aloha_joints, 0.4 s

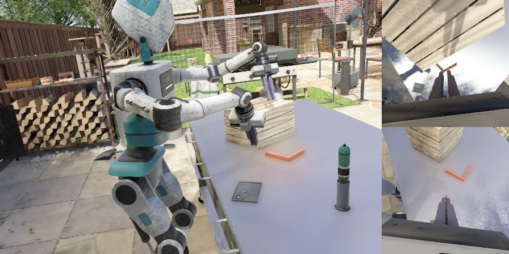R joints 83 48 -86 100 -81 60 -28, 509 -105 917, 14 51 -85, 97 -25 1, 2. L joints 78 42 -52 73 -93 97 143, 592 251 1016, 17 -37 -91, 90 43 0, 12. Torso joints 343. Base. Camera 546 -1351 1380, -22 93 -29, 97 20 -11
[1.364, 0.731, -0.906, 1.267, -1.629, 1.687, 2.501, 0.09, 1.443, 0.841, -1.500, 1.738, -1.411, 1.052, -0.490, 0.01, 0.343, 0.000, 0.000, 0.000]

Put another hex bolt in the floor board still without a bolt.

[1.399, 0.576, -0.911, 1.238, -1.522, 1.769, 2.303, 0.09, 1.339, 0.814, -1.411, 1.787, -1.303, 0.736, -0.544, 0.00, 0.340, 0.000, 0.000, 0.000]
